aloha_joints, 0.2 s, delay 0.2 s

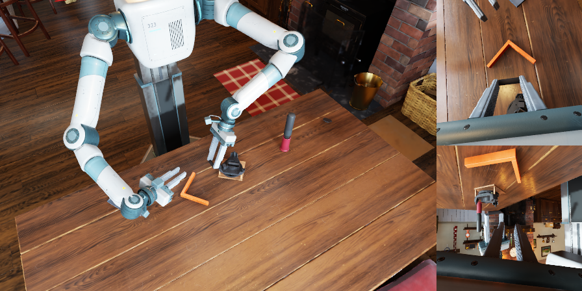R joints 47 36 -54 61 -53 95 86, 567 -183 182, -41 85 -32, -91 -39 14, 24. L joints 85 24 -117 107 63 -39 2, 554 -22 140, 14 -42 -89, -99 2 -17, 48. Torso joints 824. Base. Camera 1318 -409 1220, -58 31 -75, 49 87 -2
[1.478, 0.417, -2.039, 1.876, 1.106, -0.683, 0.039, 0.38, 0.821, 0.633, -0.951, 1.070, -0.926, 1.651, 1.494, 0.19, 0.824, 0.000, 0.000, 0.000]

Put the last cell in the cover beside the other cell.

[1.501, 0.383, -2.035, 1.787, 1.331, -0.946, 0.431, 0.35, 0.821, 0.632, -0.951, 1.068, -0.926, 1.652, 1.493, 0.19, 0.825, 0.000, 0.000, 0.000]
